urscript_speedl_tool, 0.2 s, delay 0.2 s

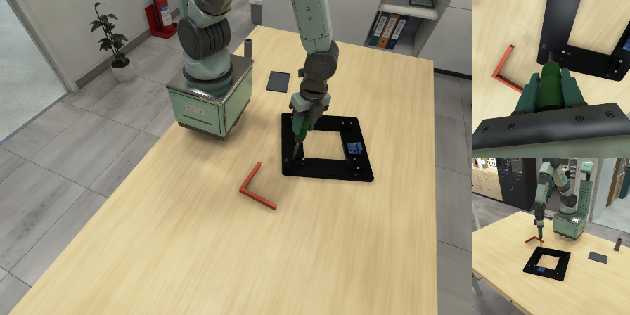R 195 553 541, 0 100 0, 95 0 31, 33. Camera 743, -1 79 61, 100 1 0

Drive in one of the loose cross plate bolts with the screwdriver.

speedl(in_tool([0.000, 0.003, 0.002, 0.00, 0.00, 0.00]), a=5)
rq_move(255)
